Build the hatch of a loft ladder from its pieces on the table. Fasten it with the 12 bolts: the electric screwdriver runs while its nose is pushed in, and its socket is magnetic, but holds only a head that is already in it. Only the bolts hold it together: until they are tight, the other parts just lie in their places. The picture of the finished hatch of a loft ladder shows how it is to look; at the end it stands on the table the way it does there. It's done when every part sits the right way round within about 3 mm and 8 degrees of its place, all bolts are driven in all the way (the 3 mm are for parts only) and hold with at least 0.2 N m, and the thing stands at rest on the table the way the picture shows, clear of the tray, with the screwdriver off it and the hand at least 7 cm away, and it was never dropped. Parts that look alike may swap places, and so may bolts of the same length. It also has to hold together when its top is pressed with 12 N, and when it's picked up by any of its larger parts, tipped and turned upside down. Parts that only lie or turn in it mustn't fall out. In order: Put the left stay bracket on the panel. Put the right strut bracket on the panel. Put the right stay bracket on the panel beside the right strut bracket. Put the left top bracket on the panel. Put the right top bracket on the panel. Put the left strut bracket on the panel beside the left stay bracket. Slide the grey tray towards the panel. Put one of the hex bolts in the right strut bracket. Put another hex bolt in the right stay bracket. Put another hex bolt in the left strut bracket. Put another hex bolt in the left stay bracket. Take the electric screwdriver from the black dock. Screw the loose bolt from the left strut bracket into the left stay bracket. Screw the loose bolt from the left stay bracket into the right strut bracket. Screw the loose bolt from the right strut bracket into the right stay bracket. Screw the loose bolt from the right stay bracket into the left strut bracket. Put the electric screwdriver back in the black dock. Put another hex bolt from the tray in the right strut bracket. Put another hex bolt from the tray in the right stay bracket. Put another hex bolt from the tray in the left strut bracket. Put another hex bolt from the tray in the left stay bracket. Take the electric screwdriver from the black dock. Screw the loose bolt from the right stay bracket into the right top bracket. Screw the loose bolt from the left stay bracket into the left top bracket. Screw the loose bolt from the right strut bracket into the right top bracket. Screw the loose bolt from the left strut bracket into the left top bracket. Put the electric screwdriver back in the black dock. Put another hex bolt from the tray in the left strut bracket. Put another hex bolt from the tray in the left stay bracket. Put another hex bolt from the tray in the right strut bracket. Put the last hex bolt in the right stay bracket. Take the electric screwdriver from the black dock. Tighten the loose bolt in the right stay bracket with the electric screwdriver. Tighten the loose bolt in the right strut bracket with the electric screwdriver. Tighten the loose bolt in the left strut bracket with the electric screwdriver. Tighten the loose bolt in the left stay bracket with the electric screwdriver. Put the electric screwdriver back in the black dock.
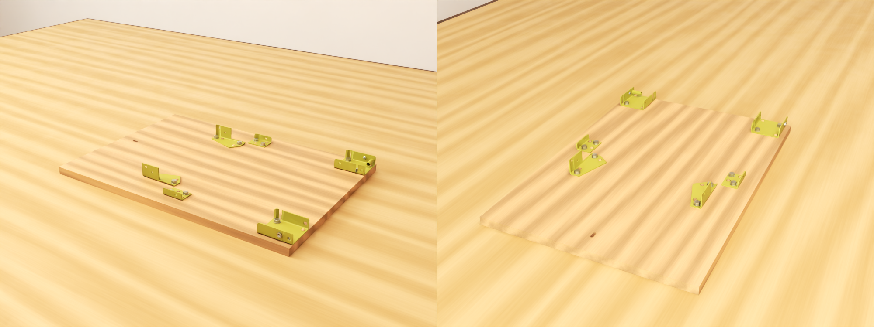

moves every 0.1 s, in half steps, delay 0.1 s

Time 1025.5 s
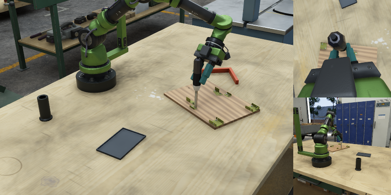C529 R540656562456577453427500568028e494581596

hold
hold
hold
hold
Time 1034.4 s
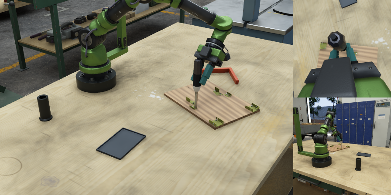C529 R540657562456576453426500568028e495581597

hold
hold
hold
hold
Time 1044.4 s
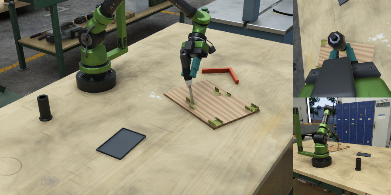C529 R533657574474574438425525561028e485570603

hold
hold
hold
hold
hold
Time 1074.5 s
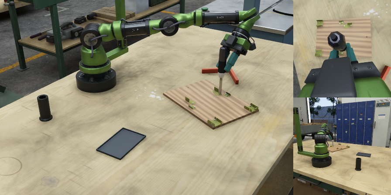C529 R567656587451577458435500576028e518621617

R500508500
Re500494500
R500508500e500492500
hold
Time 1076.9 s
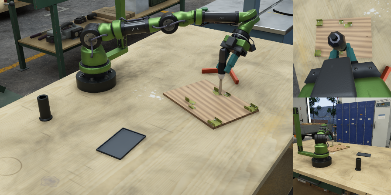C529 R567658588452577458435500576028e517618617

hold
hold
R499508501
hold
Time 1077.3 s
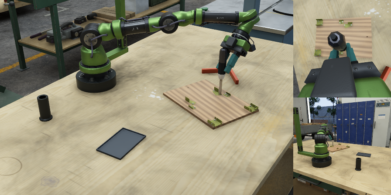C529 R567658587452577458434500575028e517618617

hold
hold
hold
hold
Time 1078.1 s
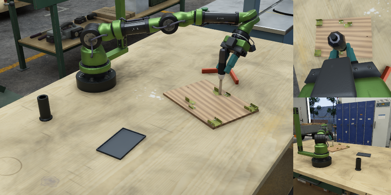C529 R567658588451577458435500576028e518619617

hold
hold
hold
hold
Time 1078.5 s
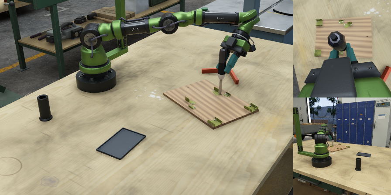C529 R567658588451577458435500576028e518619617

hold
hold
hold
hold
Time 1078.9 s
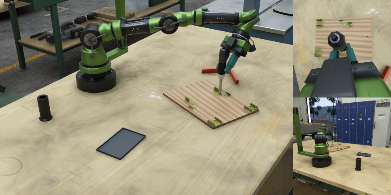C529 R567658588451577458435500576028e518619617

R499508499
R499506499
R499504499
R497500500
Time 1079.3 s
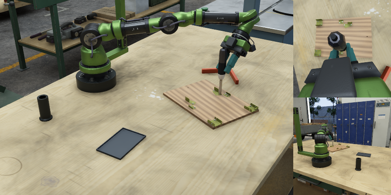C529 R567658587451577458435500576028e518619617

R499500501
R499500501
hold
hold
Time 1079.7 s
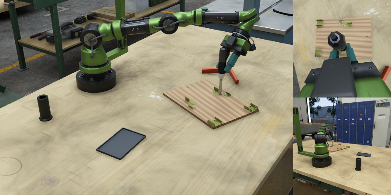C529 R567657587451577458435500576028e518619617

hold
hold
hold
hold
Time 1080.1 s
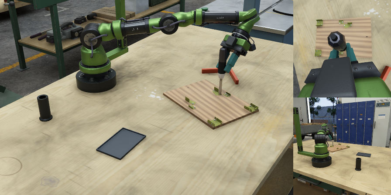C529 R567657587451577458435500576028e518619617

hold
hold
hold
hold
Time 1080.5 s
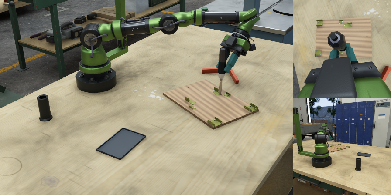C529 R567657587451577458435500576028e518619617

hold
hold
hold
hold
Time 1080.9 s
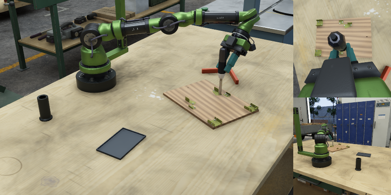C529 R567657587451577458435500576028e518619617

hold
hold
hold
hold
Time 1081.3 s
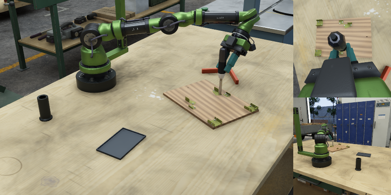C529 R567657587451577458435500576028e518619617

hold
hold
hold
hold
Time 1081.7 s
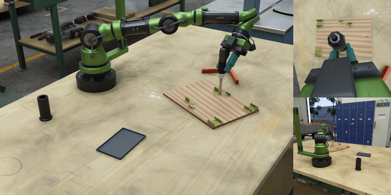C529 R567657587451577458435500576028e518619617

hold
hold
hold
hold
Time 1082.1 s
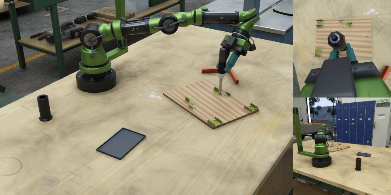C529 R567657587451577458435500576028e518619617

hold
hold
hold
hold
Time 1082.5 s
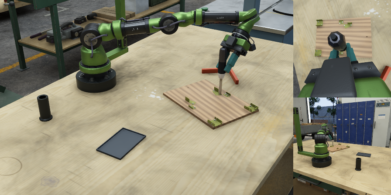C529 R567657587451577458435500576028e518619617

hold
hold
hold
hold
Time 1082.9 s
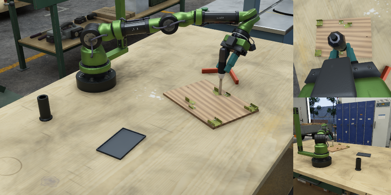C529 R567657587451577458435500576028e518619617

hold
hold
hold
hold
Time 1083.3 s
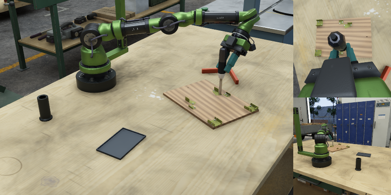C529 R567657587451577458435500576028e518619617

hold
hold
hold
hold
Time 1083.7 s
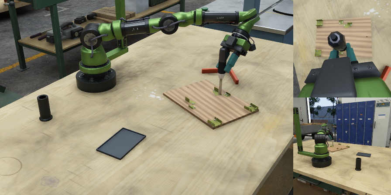C529 R567657587451577458435500576028e518619617

hold
R494500495503502500500e494470495
R491500492505502494500
R487500491507500490500
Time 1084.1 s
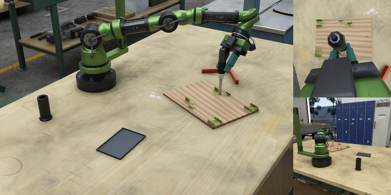C529 R567657587452578460435500576028e517617617

R483502489508500483500
R478502485513500477500
R475504482516500474500
R474506484516500474500
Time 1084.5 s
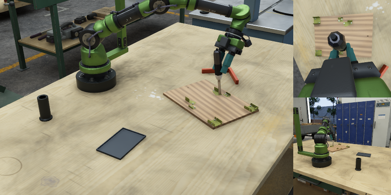C529 R563657585465588467435503576028e508595608

R475508485515500475500
R478508488512500478500
R486506492508500486500
R493504496505500494500
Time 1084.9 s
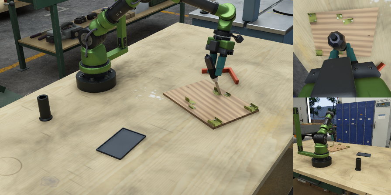C529 R558659582483596477436507576028e495581598

R497500497
R497496500
R497490500
R500486500497500503500
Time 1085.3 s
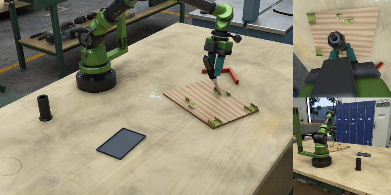C529 R557659582484596479436506576028e493579597

R506480500495500509500
R507478501491500513500
R510484501492494512500
R511492500495486509500
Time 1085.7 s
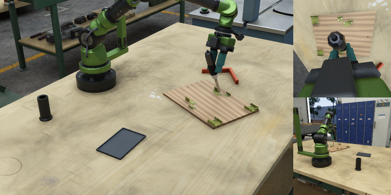C529 R559655582478594474435506576028e495581599

R520494499492474512500
R531494499488460516500
R535496503488452519500
R535496503488450519500
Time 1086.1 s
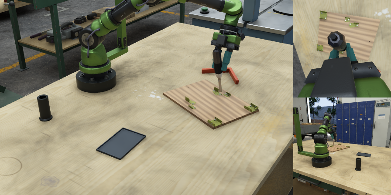C529 R564654582476589462419502558028e501585604

R534496505486448517500
R533496506486448517500
R530498509488448516500
R529498510489448515500
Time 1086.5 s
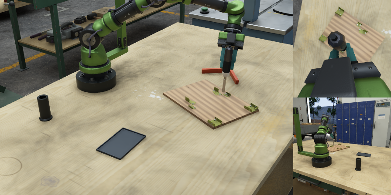C529 R571653583482582446403494522028e505589610

R527496512491446513500e493490504
R524498512491446513500
R522500512492448512500
R519500515492448512500
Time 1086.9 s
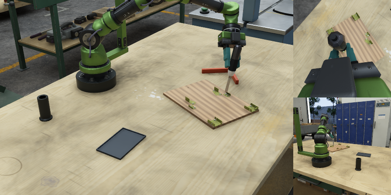C529 R577653585498577436403483483028e504587612

R515500511495454509500
R510500507496462507500
R507500504497474506500
R504500504499488501500
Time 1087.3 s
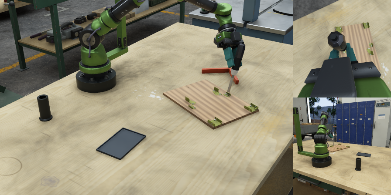C529 R580654588515574435415476453028e500582611

R501500501500496500500
hold
hold
hold
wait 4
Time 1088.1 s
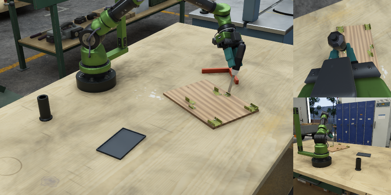C529 R580654588517574435417476451028e500582611

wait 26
R500500500
R499502499
R496506499
R496506499
R496506499
R497504497
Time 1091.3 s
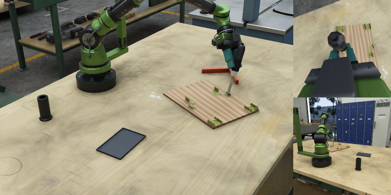C529 R579655588517574435417476451028e500582611

R499504499
R500504500
R501502501
R501500501
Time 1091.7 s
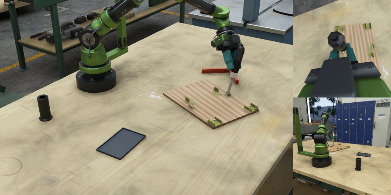C529 R579656587517574435417476451028e500582610

R501502501
R501502501
R501500501
R501500501
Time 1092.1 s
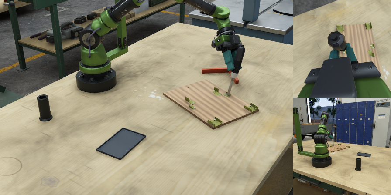C529 R579657587517574435417476451028e500582611

R503500500
hold
R501500501
hold
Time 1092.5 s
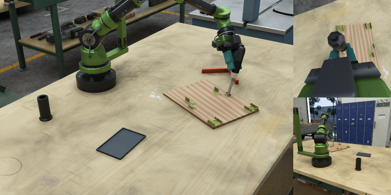C529 R580657588516574435417475451028e501583611

hold
hold
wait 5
R501500501500500500500
R509504508493500504500
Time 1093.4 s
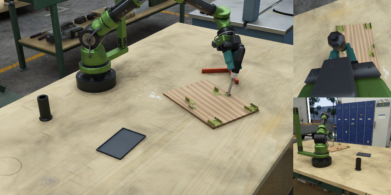C529 R580657588516574435417475451028e501583611

R516508515485498513500
R522510518482498519500
R522512515484498520500
R520514513485498522500
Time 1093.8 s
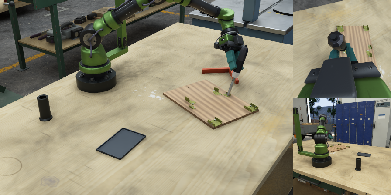C529 R582658590508569428420461454028e506590617

R519516512485498519500
R515512511489498515500
R512508508493498510500
R506504503499500501500
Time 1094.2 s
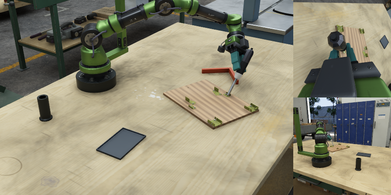C529 R586661593498561420428444459028e513603626

R499498499503500494500
R494496495508500488500
R491492492511500485500
R484490488515500478500
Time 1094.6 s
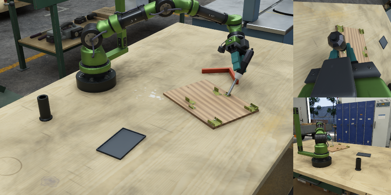C529 R585661593499561421428445458028e513602625

R480486484519500474500e461428445
R475486480520500472500
R474486478520502470500
R472490480520502470500
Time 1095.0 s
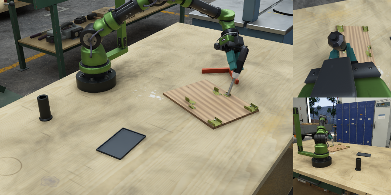C529 R581658589511570429420464452028e505587615

R471492481520500472500
R475494482519500474500
R478496485516502477500
R484498491511502485500
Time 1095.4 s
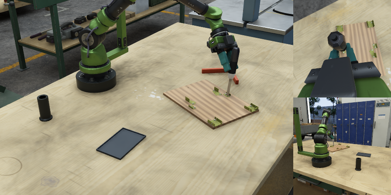C529 R575656585527576441415491449028e493576606

R493498496505500491500
R499498499503500497500
R500498500
hold
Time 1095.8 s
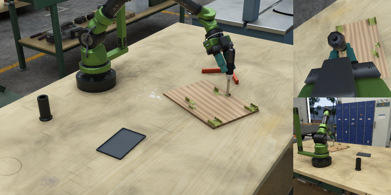C529 R573656584533577445414500449028e488572603

hold
hold
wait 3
R500498500501500499500
hold
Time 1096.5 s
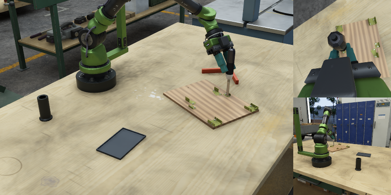C529 R573656584533577445414500449028e488573603

hold
hold
hold
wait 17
R500500500
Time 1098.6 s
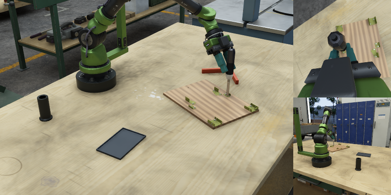C529 R573656584533577445414501449028e488572603

hold
R500502500
R500504500
R500506500
R500508500
hold
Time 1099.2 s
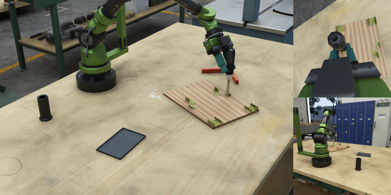C529 R573656584533577445414501449028e488572603

R500508500
hold
R501508499
hold
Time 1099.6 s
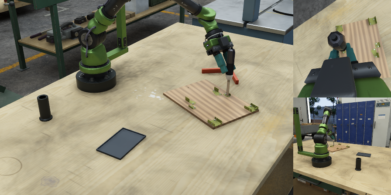C529 R573657584533577445414501449028e488573603

R500508500
hold
R499508501
R497508500
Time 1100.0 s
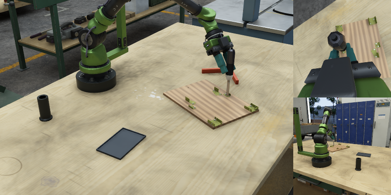C529 R573657584533577445414501449028e488573603

hold
R499508499
R500508497
hold
